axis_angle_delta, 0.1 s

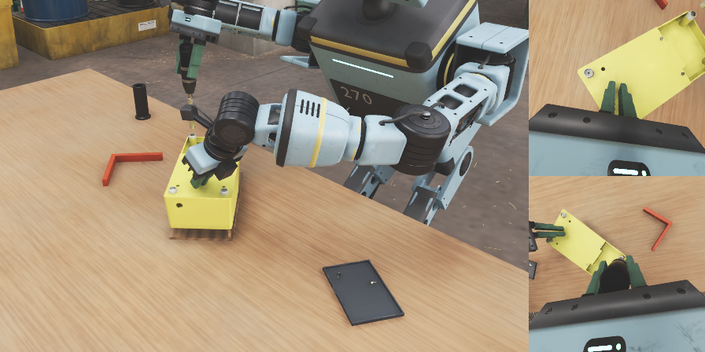R 508 -237 280, 35 1 -94, 3 -100 0, 32. L 629 -52 127, 0 -57 -82, -100 0 0, 8. Base. Camera 1160 668 656, -61 -61 -51, -71 70 0

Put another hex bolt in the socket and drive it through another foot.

right position: 0.1 0.0 0.0; gripper: 0.0
left position: 0.1 0.1 -0.7; rotation: 0.91 0.39 0.10 0.6; gripper: 0.9
base: 0.0 0.0 0.0
